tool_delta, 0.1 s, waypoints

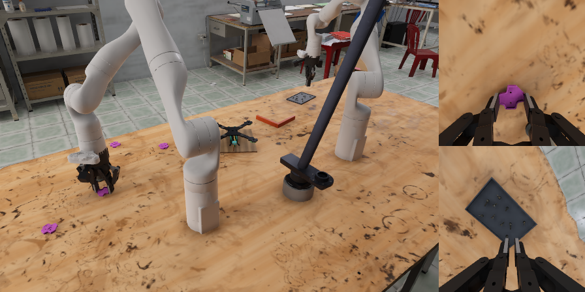R 478 584 1637, 0 100 0, 1 0 100, 8. L -383 646 817, 0 100 0, -99 0 12, 41. Camera 1433, 0 52 86, 100 0 0

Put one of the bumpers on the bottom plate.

R500500500501500501501 L500501489500500500490
